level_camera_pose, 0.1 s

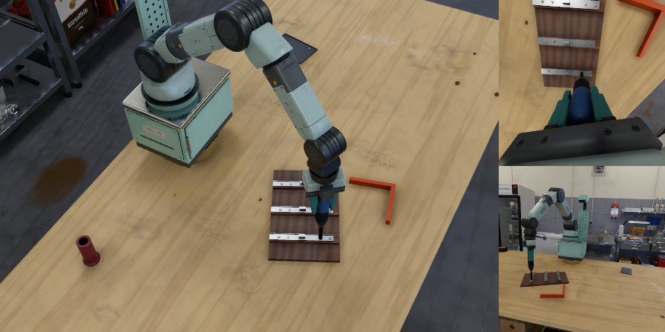R 103 1291 940, 0 100 0, 99 0 17, 35. Camera 1465, -5 77 64, 100 6 0
R526823485500600500599500517035

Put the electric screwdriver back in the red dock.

R525824485501600500599500517000
